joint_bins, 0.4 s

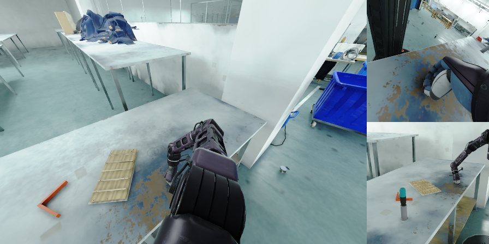R joints 8 72 -56 74 -54 59 69, 228 -377 -3, -22 3 -97, 11 99 0, 0, tips 15 32 90, 16 43 91, 6 36 59, -8 34 53, -18 33 48. Torso joints 734. Base. Head -70 39. Camera 78 -84 706, 26 -73 -63, -94 -33 0

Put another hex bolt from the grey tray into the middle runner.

127 131 128 132 129 127 129 0 128 127 129 128 128 128 128 128 127 128 128 127 128 129 127 128 128 128 128 128 128
